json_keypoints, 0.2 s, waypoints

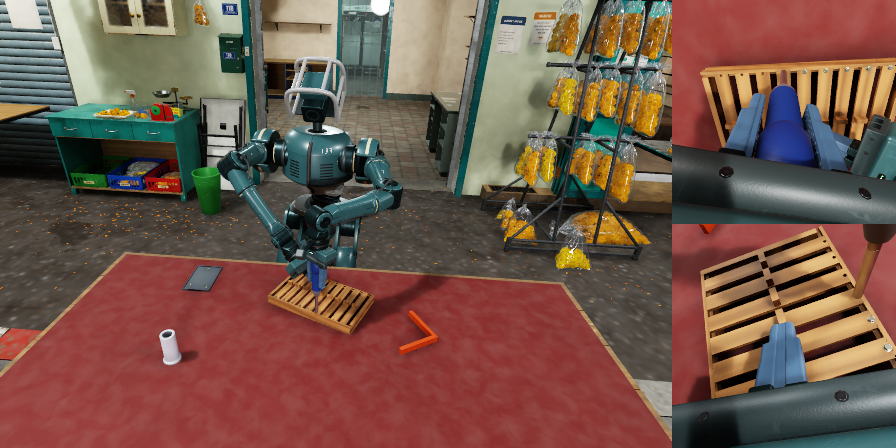R 502 141 823, 33 74 -59, 92 -40 0, 0. L 595 151 916, 2 -1 -100, -52 -85 0, 36. Base. Camera 1544 399 1625, -87 -18 -47, -22 98 3
{"right": {"points": [462.4, 51.7, 893.9, 492.4, 144.6, 823.4, 510.7, 136.5, 823.5]}, "left": {"points": [592.7, 151.8, 1035.7, 580.3, 127.5, 915.6, 609.4, 174.8, 915.9]}, "base": [0.0, 0.0, 0.000]}

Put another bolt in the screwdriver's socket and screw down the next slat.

{"right": {"points": [463.5, 51.7, 893.2, 492.9, 144.8, 822.7, 511.6, 136.6, 822.7]}, "left": {"points": [593.2, 152.0, 1028.2, 589.7, 142.6, 908.2, 600.2, 159.7, 908.2]}}
